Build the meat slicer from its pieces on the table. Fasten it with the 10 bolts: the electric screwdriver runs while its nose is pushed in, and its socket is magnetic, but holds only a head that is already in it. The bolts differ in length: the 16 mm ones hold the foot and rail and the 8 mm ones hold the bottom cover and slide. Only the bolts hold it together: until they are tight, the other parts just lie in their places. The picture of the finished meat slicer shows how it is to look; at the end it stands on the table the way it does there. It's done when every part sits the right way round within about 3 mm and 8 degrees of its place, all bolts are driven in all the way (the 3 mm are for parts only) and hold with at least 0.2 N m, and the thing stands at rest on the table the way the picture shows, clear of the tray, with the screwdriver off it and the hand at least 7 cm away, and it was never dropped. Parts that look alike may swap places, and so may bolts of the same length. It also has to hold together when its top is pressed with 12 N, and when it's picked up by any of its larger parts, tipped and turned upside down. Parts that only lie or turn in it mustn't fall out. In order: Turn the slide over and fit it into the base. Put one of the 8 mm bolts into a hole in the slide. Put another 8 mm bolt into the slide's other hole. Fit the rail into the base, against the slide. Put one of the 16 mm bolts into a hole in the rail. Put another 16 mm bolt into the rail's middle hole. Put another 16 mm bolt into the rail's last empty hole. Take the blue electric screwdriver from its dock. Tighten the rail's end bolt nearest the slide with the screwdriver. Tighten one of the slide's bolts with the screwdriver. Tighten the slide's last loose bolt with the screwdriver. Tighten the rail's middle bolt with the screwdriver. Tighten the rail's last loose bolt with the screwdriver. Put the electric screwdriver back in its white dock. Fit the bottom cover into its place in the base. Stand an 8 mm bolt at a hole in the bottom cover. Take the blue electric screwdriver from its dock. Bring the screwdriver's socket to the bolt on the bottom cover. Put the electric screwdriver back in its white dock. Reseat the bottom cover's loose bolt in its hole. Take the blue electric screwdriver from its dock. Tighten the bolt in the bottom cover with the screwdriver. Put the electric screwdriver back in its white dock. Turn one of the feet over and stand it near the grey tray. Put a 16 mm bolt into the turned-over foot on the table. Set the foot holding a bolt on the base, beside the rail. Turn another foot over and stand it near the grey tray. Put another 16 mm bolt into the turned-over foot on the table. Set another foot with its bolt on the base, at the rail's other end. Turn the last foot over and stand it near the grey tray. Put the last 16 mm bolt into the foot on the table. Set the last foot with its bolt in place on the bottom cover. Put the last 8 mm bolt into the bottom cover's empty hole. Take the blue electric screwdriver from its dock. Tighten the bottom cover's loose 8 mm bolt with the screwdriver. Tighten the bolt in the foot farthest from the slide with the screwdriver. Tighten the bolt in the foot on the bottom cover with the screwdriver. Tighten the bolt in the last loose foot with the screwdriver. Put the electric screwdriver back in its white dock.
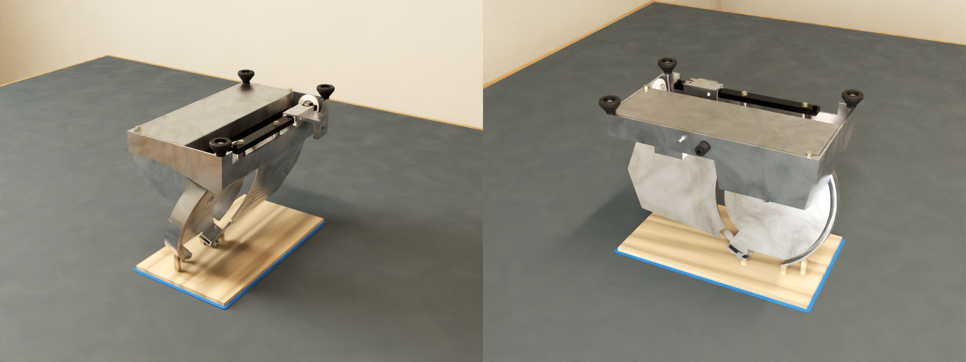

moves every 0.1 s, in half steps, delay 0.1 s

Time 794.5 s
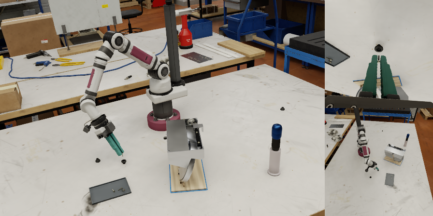C526 R440692533543588481539500592006

R500514500
hold
hold
hold
hold
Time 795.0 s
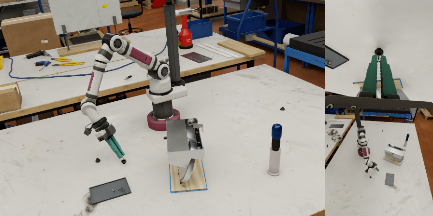C526 R440694533543588481539501592006

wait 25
R500502500
R500504500
R500506500
R500508500
R500510500
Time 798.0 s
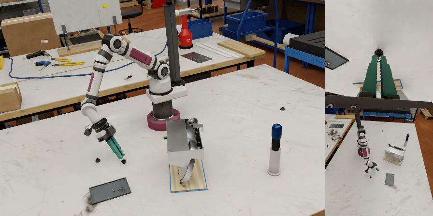C526 R440695533543588481539501592006

R500510500
R500508500
R500508500
R500506500
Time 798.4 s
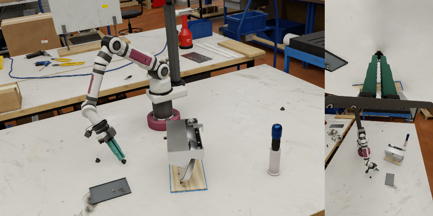C526 R440697533543588481539501592006

R500504500
R500504500
hold
hold
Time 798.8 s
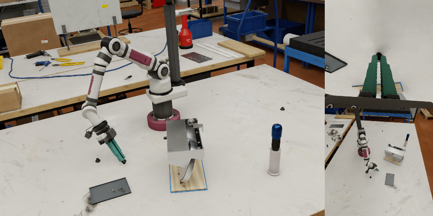C526 R440698533543588481539501592006

hold
hold
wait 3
R500500500500500500514
R500500500500500500513
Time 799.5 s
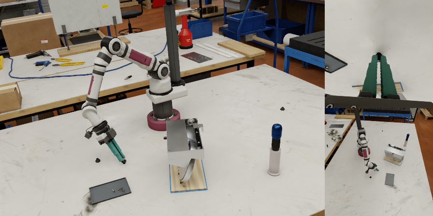C526 R440698533543588481539501592010

hold
hold
hold
hold
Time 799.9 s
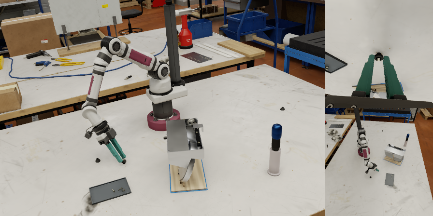C526 R440698533543588481539501592019

hold
hold
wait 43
R500498500
R500494500
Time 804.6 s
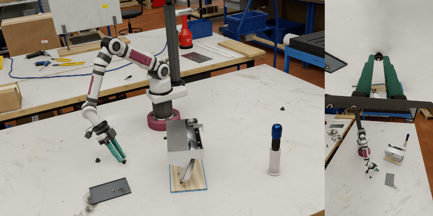C526 R440698533543588481539501592019

R497488501
R497480501
R496472503502500501500
R495468504504500505500
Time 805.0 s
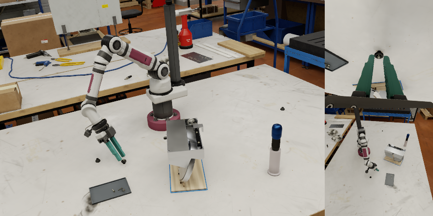C526 R440694533543588481539501592019

R498470504507500508500
R502476505511498513513
R504482505514498519500
R506486501516500525500
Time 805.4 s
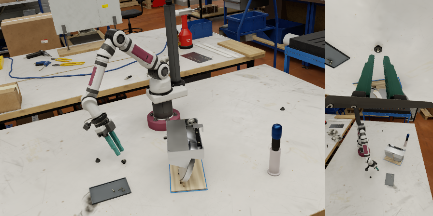C526 R440689534536593487538498592019

R504490497512500527500
R503498495509500525500
R503510495506500522500
R503520495503500515500
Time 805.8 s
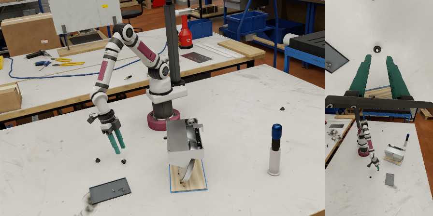C526 R440687533519598494539498592032

R501528494500500509500
R502530496500500504500
R501522498
R500514500
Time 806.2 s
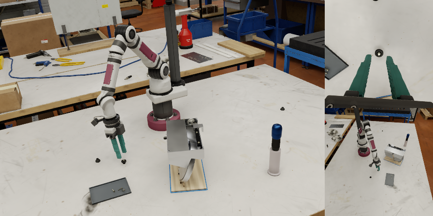C526 R441694532511599495539500592032

R500506500
hold
hold
hold
